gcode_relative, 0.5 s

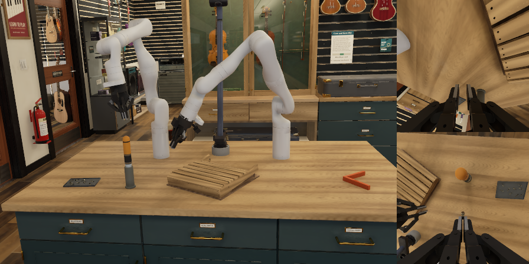R 412 -398 315, 1 15 -99, 12 -98 -15, 2. L 335 -192 159, 1 -48 -88, 85 47 -25, 14. Camera 2002 176 633, -96 -14 -24, -14 99 -4

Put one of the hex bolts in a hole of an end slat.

T1 G91 G1 X-14.3 Y31.3 Z-4.1 A2.4 B-4.6 C19.4 S0.0
T2 G91 G1 X3.6 Y-20.2 Z-6.5 A1.0 B-9.5 C-18.3 S13.9
